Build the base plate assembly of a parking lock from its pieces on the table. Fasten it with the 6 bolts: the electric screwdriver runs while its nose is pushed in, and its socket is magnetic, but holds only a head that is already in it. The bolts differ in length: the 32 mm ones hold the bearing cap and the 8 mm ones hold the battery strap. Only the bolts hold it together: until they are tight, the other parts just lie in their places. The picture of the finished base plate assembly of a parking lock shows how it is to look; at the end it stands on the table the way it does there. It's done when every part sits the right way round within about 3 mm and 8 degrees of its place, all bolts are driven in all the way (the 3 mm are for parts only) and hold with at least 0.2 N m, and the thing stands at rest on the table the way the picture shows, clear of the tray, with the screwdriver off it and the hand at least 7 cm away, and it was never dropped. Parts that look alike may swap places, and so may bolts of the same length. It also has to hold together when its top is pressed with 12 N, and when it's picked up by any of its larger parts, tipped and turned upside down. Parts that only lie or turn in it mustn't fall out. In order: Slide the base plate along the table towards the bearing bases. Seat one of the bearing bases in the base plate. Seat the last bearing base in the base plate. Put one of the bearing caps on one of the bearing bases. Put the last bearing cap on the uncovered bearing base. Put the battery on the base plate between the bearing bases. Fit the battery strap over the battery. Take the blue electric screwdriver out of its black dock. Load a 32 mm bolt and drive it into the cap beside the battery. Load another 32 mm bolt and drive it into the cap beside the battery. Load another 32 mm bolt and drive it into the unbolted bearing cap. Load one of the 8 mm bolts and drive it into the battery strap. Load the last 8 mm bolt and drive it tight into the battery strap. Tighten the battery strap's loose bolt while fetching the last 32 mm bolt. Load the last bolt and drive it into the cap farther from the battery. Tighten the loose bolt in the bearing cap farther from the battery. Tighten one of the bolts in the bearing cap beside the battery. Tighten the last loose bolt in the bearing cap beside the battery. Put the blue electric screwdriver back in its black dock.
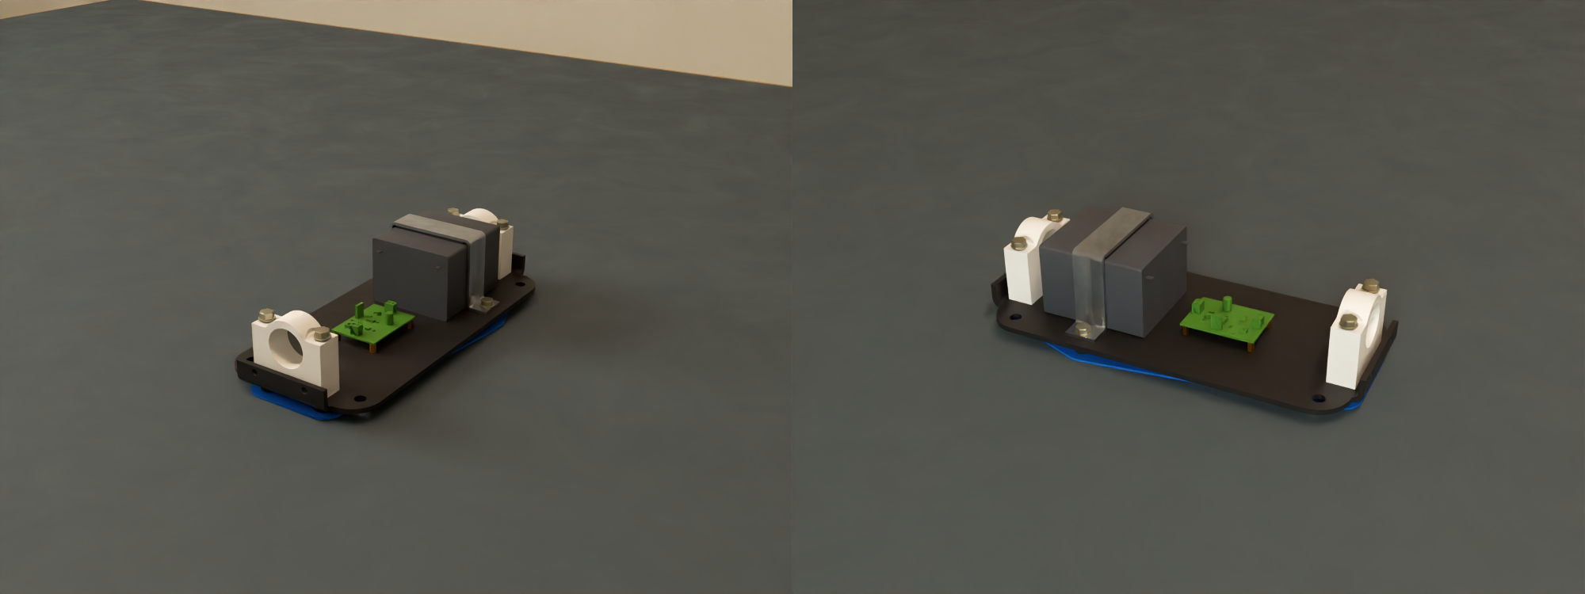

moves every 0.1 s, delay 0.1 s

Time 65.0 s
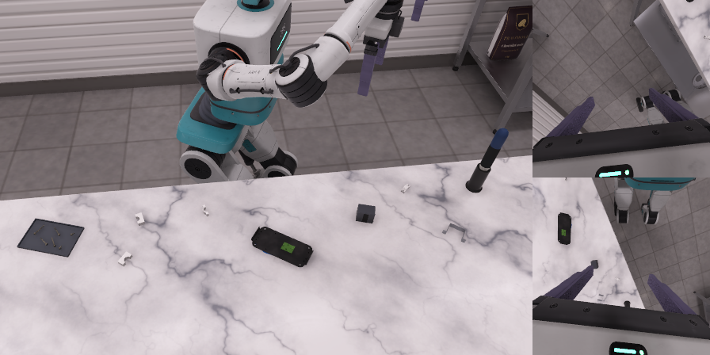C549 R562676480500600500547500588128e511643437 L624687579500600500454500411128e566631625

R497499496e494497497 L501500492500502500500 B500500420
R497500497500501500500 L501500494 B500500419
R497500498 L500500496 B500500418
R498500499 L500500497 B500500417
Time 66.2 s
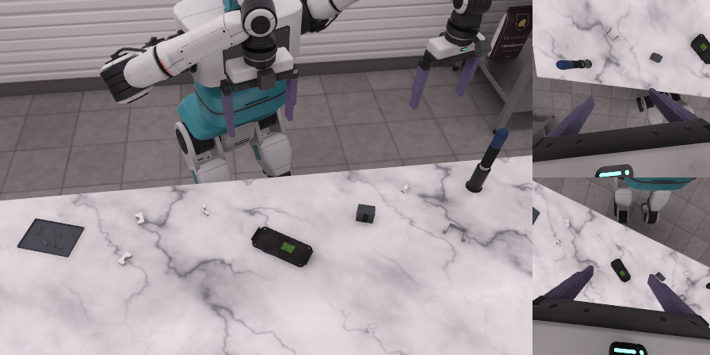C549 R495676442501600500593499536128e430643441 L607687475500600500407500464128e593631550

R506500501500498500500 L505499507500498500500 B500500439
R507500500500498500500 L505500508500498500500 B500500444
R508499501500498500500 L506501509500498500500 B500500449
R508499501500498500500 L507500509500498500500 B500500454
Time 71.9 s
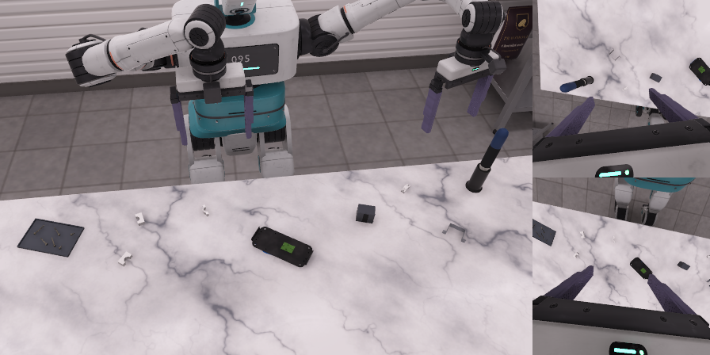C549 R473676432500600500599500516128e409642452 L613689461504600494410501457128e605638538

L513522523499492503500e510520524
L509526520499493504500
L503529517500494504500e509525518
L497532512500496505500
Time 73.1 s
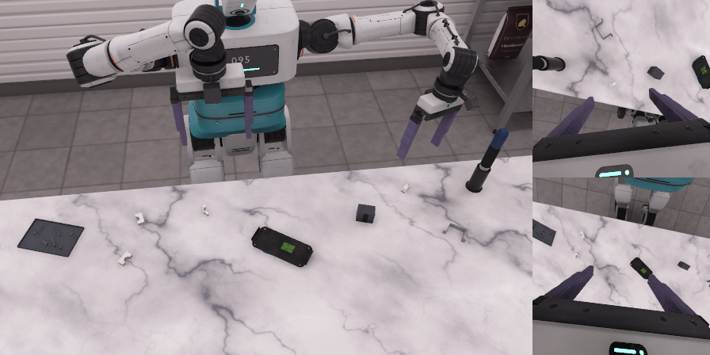C549 R473676432500600500599500515128e410643453 L603725469485598489416481448128e616674550

L460510481497510500500e502518475
Re500501500 L460506481497510498500e501511474
L460503482496510498500
L458497482495512497500e499503470
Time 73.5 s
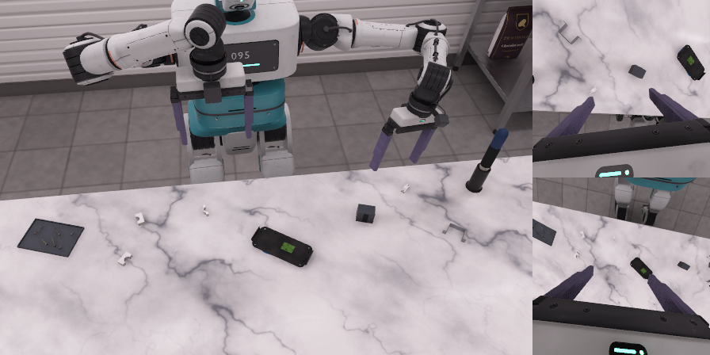C549 R473677432500600500599500515128e409643452 L585732461483598487410480462128e617684537

L461495484495512495500e498496472
Re500501500 L467498489496510495500e497495475
L471497491496509495500e497494477
L475495492496509495500e496494479
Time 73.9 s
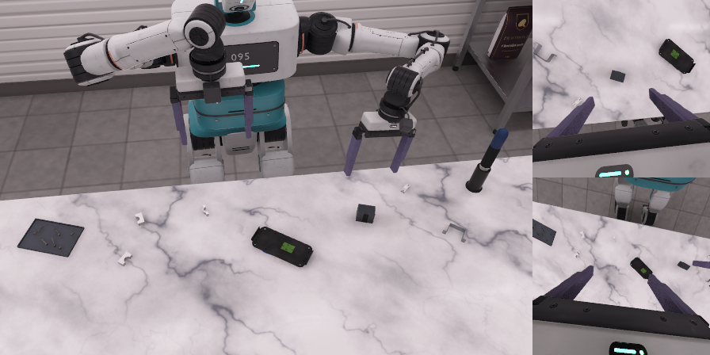C549 R473676432500600500599500516128e409642452 L568730454488598483403485480128e616682524

Re501501501 L477495494496509495500e496492481
L480497495496508495500e496491484
Re502503501 L484496496496506495500e496491486
L487496497497505496500
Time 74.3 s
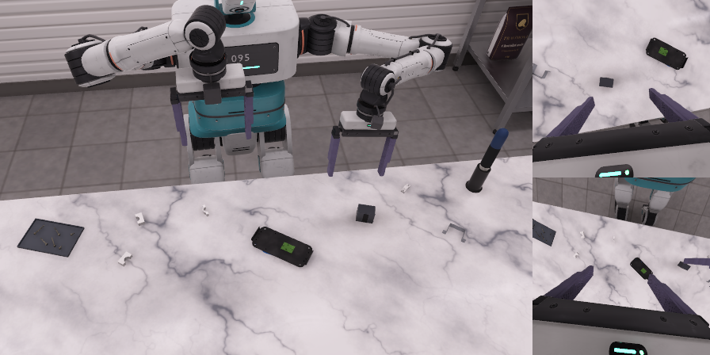C549 R473676432500600500599500516128e409642452 L559728452494597479401492492128e614680518

L490497498498505496500e497493490
L492497498498504497500
L494499499498502497500
L496499500499502498500e498495496
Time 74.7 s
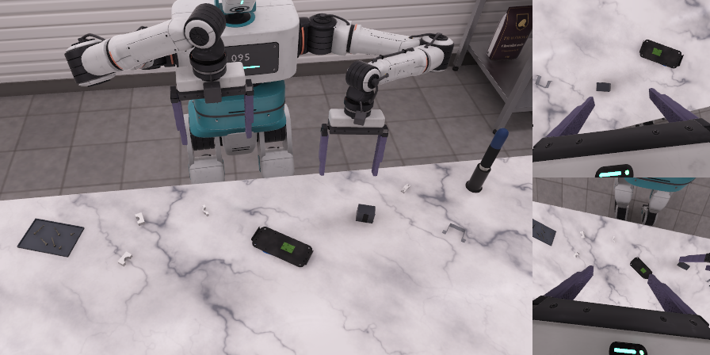C549 R473676432500600500599500516128e409642452 L554726450499597475400498499128e613676512

hold
L499499500
hold
hold
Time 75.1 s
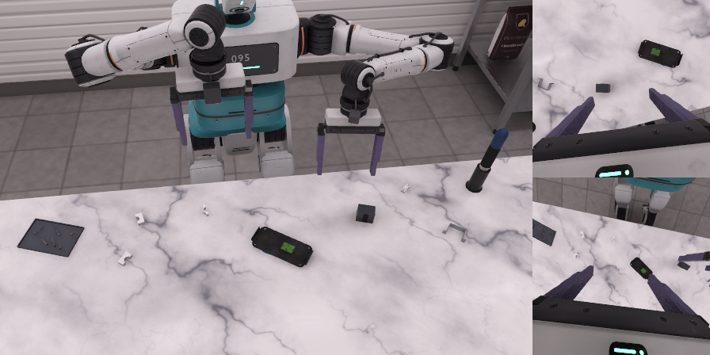C549 R473676432500600500599500516128e409642452 L553726450499597474400500501128e612675512

hold
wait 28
L499501499500499500461
L496503497500497501500
L491507493501493502500
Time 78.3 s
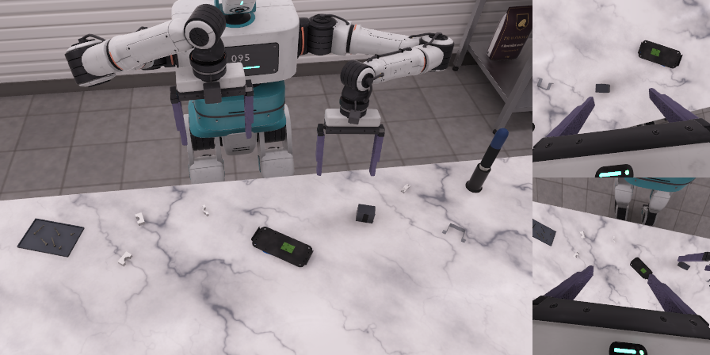C549 R473676432500600500599500516128e409642452 L553726450500597474400499500128e612675512

L482514485504487503500
L474519479505481504500
L467523474506476505500
L464526472506473505500e468506454
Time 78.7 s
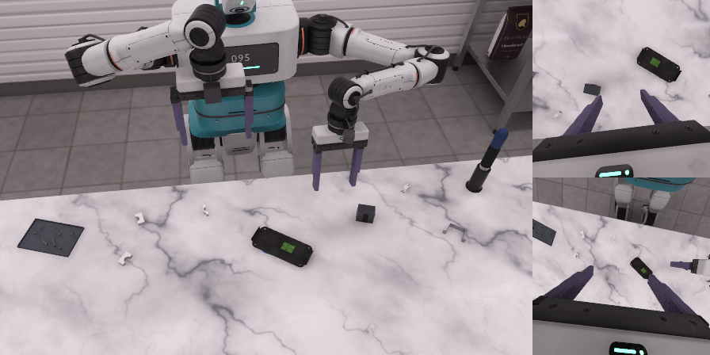C549 R473676432500600500599500516128e409642452 L542734441500598482404494471089e604677495

L463526472506472504500
L464526472506471504500
L463527471505471503500
L462527471505472502500
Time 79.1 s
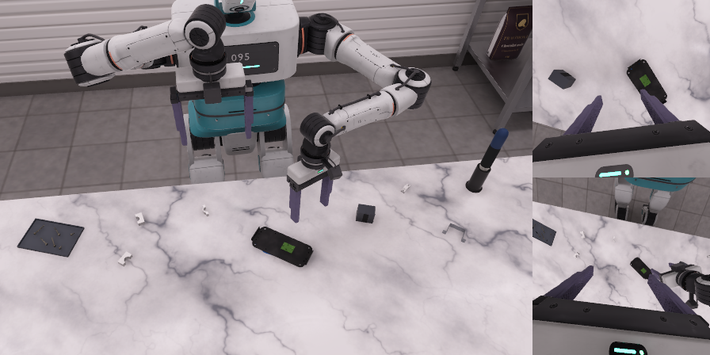C549 R473676432500600500599500516128e409642452 L526746429501600492426495433089e586682477

L465524474505475502500
L470520477504479501500e463508480
L480513484502485501500
L489505491500491501500
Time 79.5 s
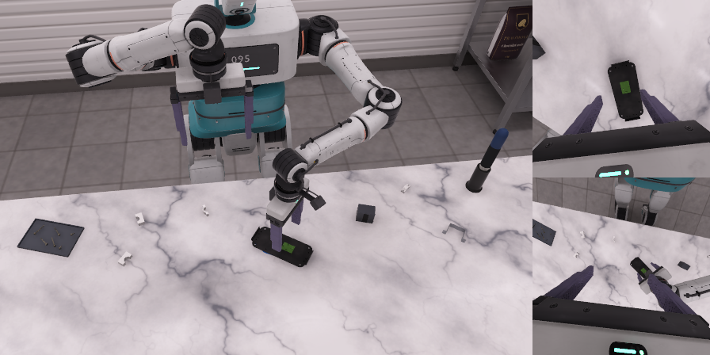C549 R473676432500600500599500516128e410643453 L512755419501600500452500412089e570686467

L496500496
hold
L500500500500500500500
hold
L500500500
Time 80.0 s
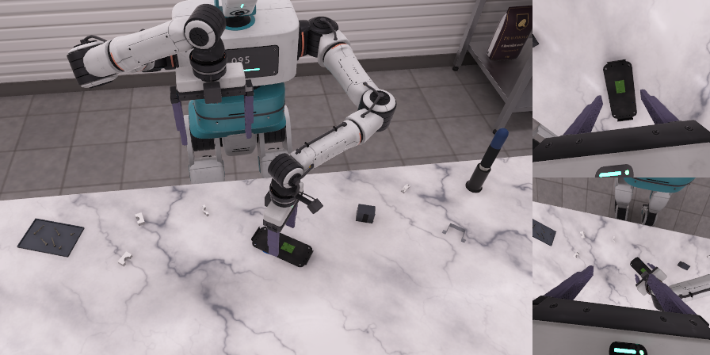C549 R473676432500600500599500516128e410643453 L511756418500600499455500411089e569687467

hold
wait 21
L500502500
L500505500
L501510500
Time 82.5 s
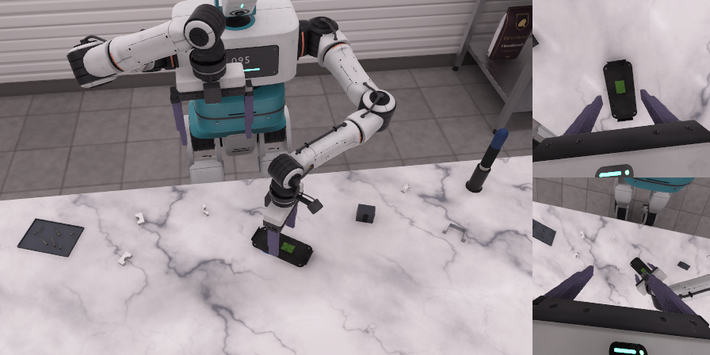C549 R473676432500600500599500516128e410643453 L511756418500600499455500411089e569687467

L501515499
L501517499
L500515499
L500511500
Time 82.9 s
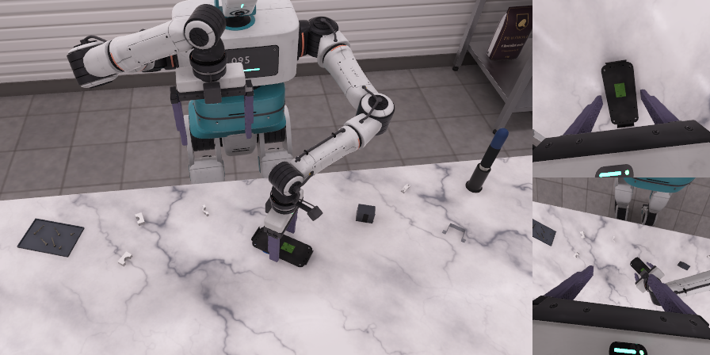C549 R473676432500600500599500516128e410643453 L512762418501600500455500411089e568690467

L500506501
hold
hold
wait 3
L500500500500501500460
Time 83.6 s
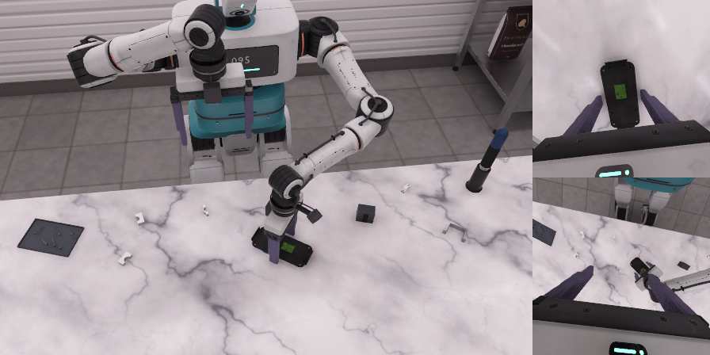C549 R473676432500600500599500516128e410643453 L512765418500600499455500411089e568691467

L500500500500501500460
L500500500500500500460
L500500500500499500460
L500500500500500500490
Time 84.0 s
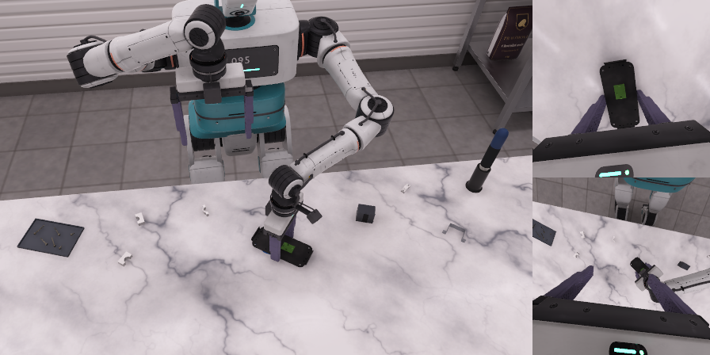C549 R473676432500600500599500516128e410643453 L512765418500600499454499411072e568691467

L500500500500500500490
L500500500500500500490
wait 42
R500500500500501500460
R498503500500505500460e494495504 L499498501500499500500
R495507501500510499460e488491508 L498496501500497500500
R488514503501522498500e477487513 L491492503500491500500
R482522503502535497460e468487516 L482490504500482500500
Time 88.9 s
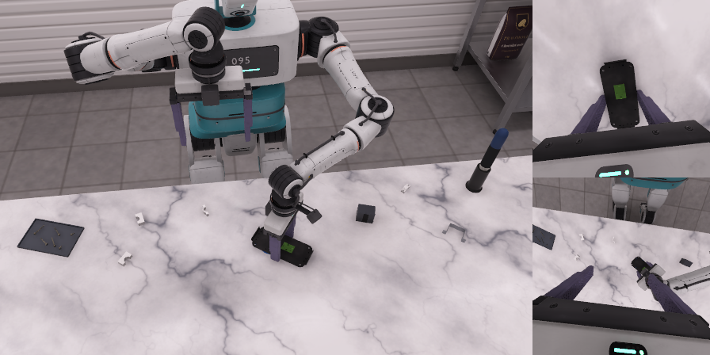C549 R472678432501600500600499503114e404640456 L512764418501600499455500411072e568691467

R476528503503545497460 L473492505500472500500
R473531502504550497460e463507511 L467497506500466500500
R473533502505552497500 L467502507500466500500
R474533503505552498500 L472504507500471500500e481502495
